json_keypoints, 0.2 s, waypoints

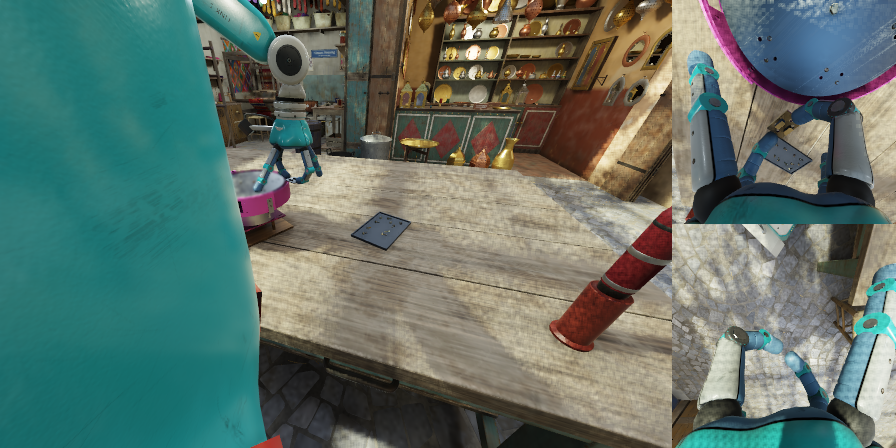R 375 -272 279, 0 0 -100, 100 -9 0, 8, tips 0 -11 111, 96 0 109, 0 11 111, -96 0 108. L 275 534 137, -6 0 -100, -33 95 2, 26, tips 0 20 111, 87 0 116, 0 -19 111, -81 0 119. Base. Head 60 32. Camera 121 78 315, 42 74 -52, 87 -50 0
{"right": {"points": [375.1, -271.5, 399.2, 361.0, -270.8, 279.2, 388.7, -273.3, 279.2], "thumb": [0.0, -10.6, 110.7], "index": [96.1, 0.0, 108.5], "middle": [0.0, 10.6, 110.6], "ring": [-96.4, 0.0, 108.3]}, "left": {"points": [282.0, 533.8, 256.5, 267.1, 555.2, 137.2, 282.0, 512.1, 136.3], "thumb": [0.0, 19.8, 111.1], "index": [87.2, 0.0, 116.0], "middle": [0.0, -19.2, 110.9], "ring": [-81.2, 0.0, 119.4]}, "base": [0.0, 0.0, 0.000], "head": [1.048, 0.551]}

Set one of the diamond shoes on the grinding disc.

{"right": {"points": [375.4, -271.5, 399.1, 361.4, -270.8, 279.2, 388.7, -273.3, 279.1], "thumb": [0.0, -10.7, 110.7], "index": [96.6, 0.0, 108.9], "middle": [0.0, 11.1, 110.6], "ring": [-96.5, 0.0, 108.2]}, "left": {"points": [284.6, 584.9, 260.6, 266.9, 598.2, 141.7, 281.8, 571.3, 140.4], "thumb": [0.0, 17.2, 109.5], "index": [87.4, 0.0, 115.9], "middle": [0.0, -15.1, 108.8], "ring": [-81.2, 0.0, 119.2]}, "base": [0.1, 0.0, 0.000]}
